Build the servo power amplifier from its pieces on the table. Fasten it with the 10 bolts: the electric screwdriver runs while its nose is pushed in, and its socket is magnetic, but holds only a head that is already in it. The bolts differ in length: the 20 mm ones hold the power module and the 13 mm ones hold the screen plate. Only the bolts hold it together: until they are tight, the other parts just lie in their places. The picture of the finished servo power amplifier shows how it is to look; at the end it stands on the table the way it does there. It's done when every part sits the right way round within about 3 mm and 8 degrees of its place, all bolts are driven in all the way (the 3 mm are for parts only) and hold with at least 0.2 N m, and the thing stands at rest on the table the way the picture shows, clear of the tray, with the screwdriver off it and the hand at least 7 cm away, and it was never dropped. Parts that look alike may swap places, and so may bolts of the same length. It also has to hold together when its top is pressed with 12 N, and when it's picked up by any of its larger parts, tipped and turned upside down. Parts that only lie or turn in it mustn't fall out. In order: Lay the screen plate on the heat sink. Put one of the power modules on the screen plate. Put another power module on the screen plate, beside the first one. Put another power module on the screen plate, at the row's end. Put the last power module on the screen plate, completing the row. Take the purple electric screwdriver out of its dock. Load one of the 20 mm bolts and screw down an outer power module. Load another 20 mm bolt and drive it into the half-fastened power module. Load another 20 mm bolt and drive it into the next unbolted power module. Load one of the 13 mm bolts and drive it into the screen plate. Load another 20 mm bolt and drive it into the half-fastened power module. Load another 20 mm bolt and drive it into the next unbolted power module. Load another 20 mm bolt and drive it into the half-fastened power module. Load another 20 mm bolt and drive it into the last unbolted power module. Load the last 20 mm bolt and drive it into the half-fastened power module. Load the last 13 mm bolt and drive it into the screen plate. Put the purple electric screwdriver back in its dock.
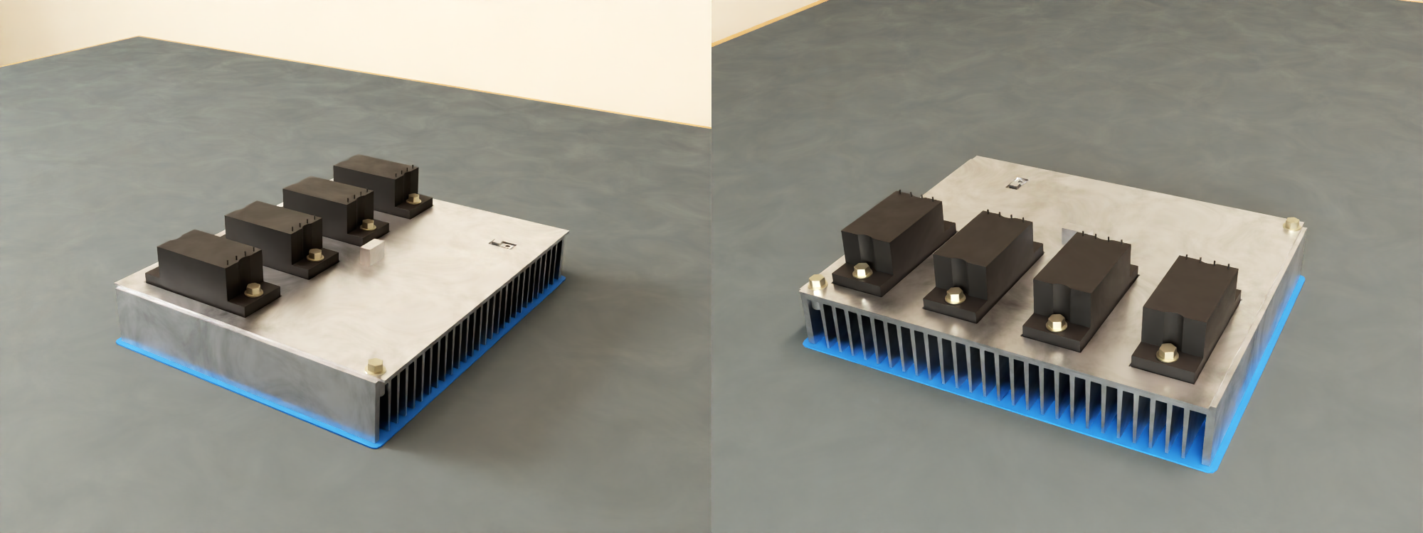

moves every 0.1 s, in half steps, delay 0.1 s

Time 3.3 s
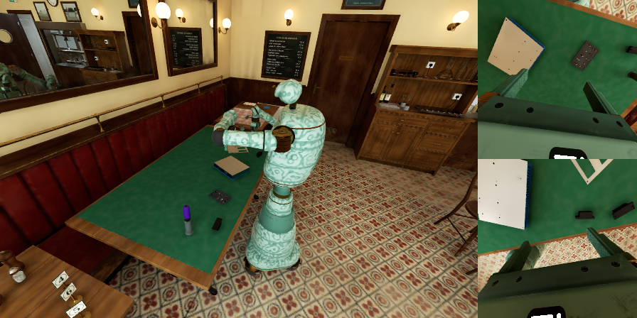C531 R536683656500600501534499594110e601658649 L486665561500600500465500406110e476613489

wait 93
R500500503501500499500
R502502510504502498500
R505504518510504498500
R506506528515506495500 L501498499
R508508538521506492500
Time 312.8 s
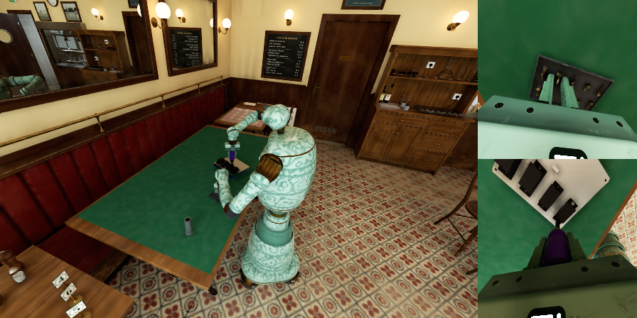C531 R490704587501600501599499515037e543626631 L476749516500600500416500554015e496703447

hold
L500500500500500500493
hold
hold
hold
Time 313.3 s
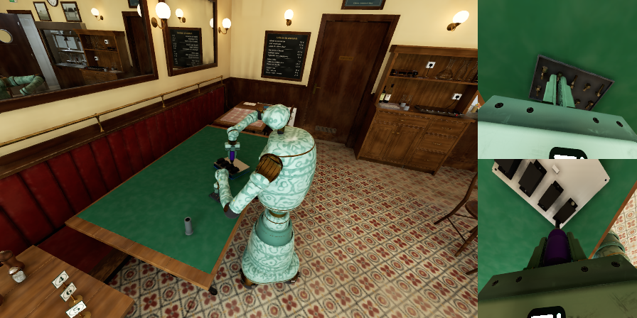C531 R490704587501600501599499516037e543626631 L476749516500600500416500554006e496703447

R501506501
R503508500 L500500497
L498500496
L498498496
hold
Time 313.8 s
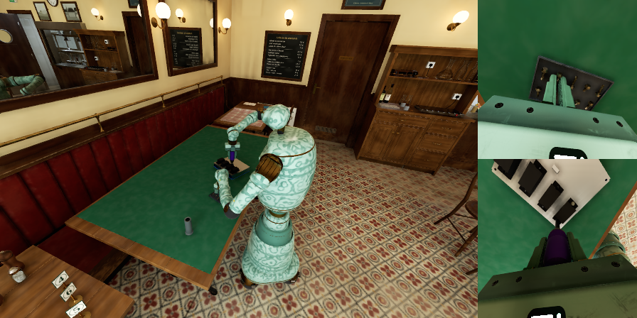C531 R490705587501600501599499515037e543626631 L476750516500600500416500554006e496703447

L499500499
R503506500
L500498500500500500494
R503506500 L500498500
hold
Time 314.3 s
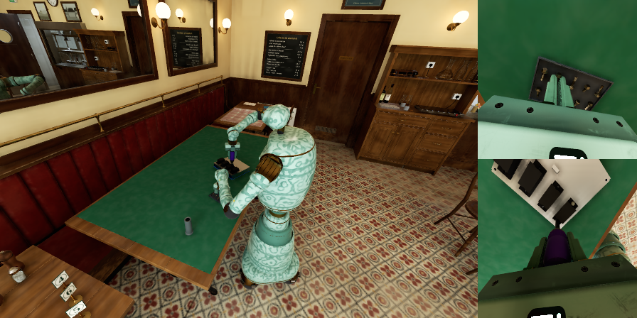C531 R490705587501600501599499515037e543626631 L476749515500600500416500554004e495703447

hold
R503506500
hold
hold
R503506500
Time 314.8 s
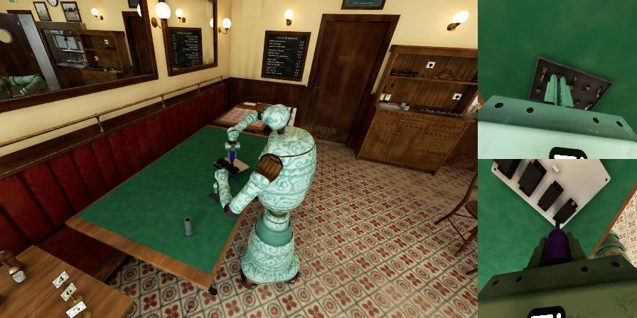C531 R490705587500600501599499516037e543626631 L476749515500600500416500554004e495703447

hold
R501506501
hold
R501506501
hold
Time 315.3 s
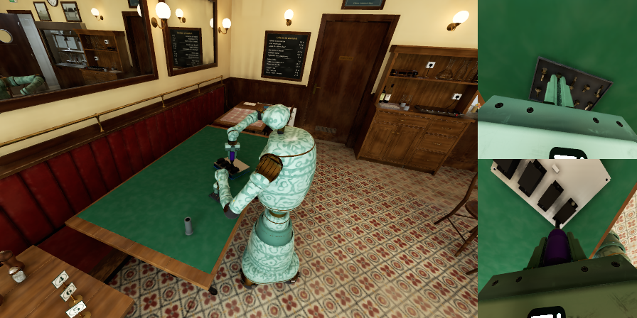C531 R490705587501600500599499515037e543626631 L476749515500600500416500554004e495703447

hold
hold
hold
R500506500
hold
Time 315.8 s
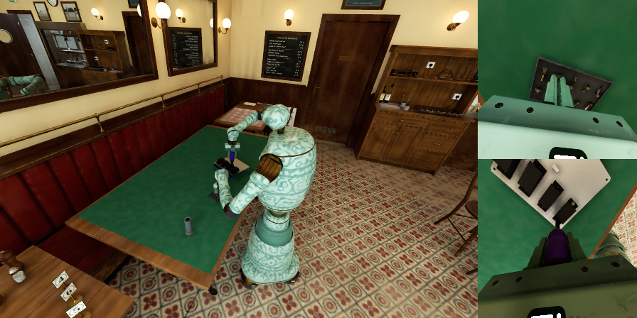C531 R490705587501600500599499516037e543627631 L476749515500600500416500554004e495703447

R501508501
hold
hold
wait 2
R503506500
hold
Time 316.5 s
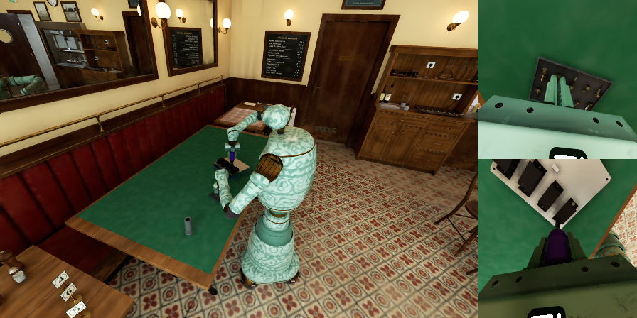C531 R490706587501600501599499515037e542627631 L476749515500600500416500554004e495703447

hold
hold
hold
hold
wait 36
R503502500 L499494501
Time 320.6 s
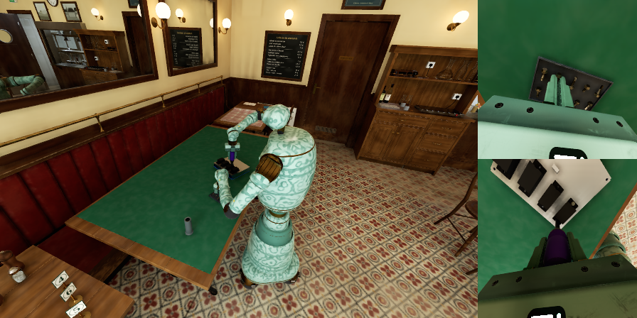C531 R490706587501600501599499515037e542627631 L476749515500600500416500554004e495703447

R504496501 L497488500
R503484500 L497478500500502503500
R501472499 L499470501500504506500
R495452490 L497464506500510514500
R487440482 L496462510501518523500
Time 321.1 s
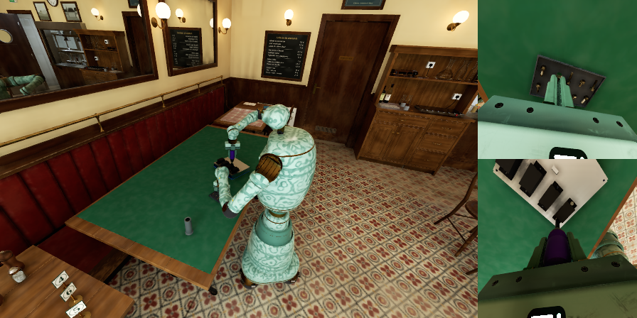C531 R490701587501600500599499515037e543625631 L475744516497600501417497556004e494702446

R474438470 L489462517500526533500
R461442457 L482466522497530541500
R452446446 L478470526496532545500
R444452439 L474470530494532547500
R440462435 L474472533490530548500
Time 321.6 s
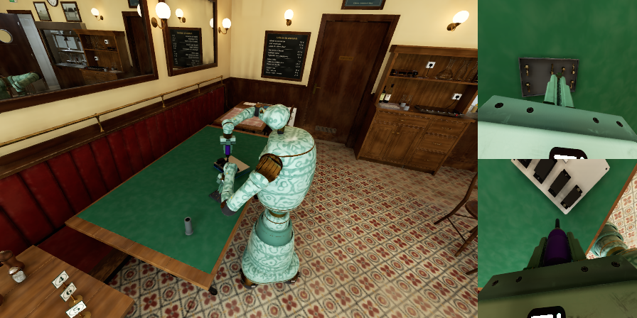C531 R480686576502600501599498515037e535617624 L470734522462593504441473576004e491700449

R440470430 L474474536487530548500
R440476430 L477476536484530549500
R439478431 L480476536483528550500
R444482437 L480476536482524549500
R452488443 L478478535479522549500
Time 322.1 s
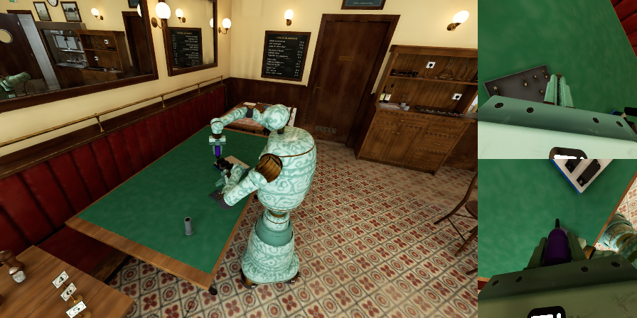C531 R463679557502600501599498515037e519614605 L463728532426567508479466592004e487696457

R463492457 L477478536476520549500
R475494471 L478478535476516549500
R487496485 L481478534474514547500
L484478534474512545500
L487480529479508540500
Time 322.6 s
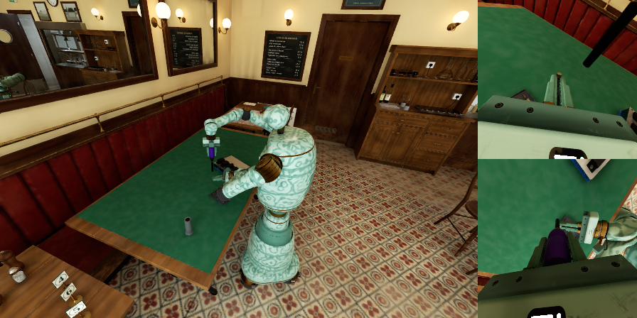C531 R456678549501600501599499516037e512615593 L457722542405529510506486599004e484692469

L491480524482506530500
L495484514489504517500
L497488506495502509500
L499494501499500504500
hold
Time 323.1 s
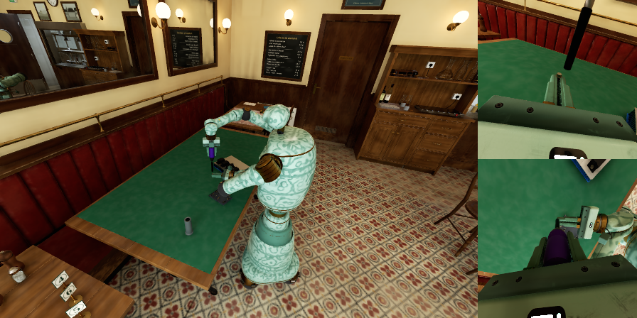C531 R456678549501600501599499515037e512615593 L455717546401510511511500599004e485689476

hold
L501498499
hold
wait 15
L503496503
L502490513e498490514
